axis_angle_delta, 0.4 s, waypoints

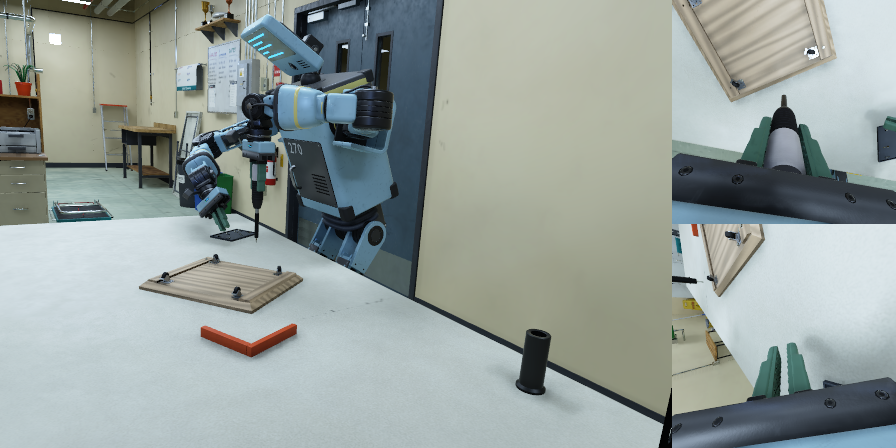R 394 7 65, -11 74 -66, 43 -56 -71, 10. L 409 292 238, -1 0 -100, 0 -100 0, 31. Base. Camera 966 1506 419, -55 -81 -20, -83 55 6

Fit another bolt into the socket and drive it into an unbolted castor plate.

right position: -2.2 -3.4 -0.3; rotation: -0.55 0.49 -0.67 31.8; gripper: 1.0
left position: -1.7 7.2 -0.9; rotation: 0.95 -0.07 0.29 0.2; gripper: 0.0
base: 0.0 0.0 0.0
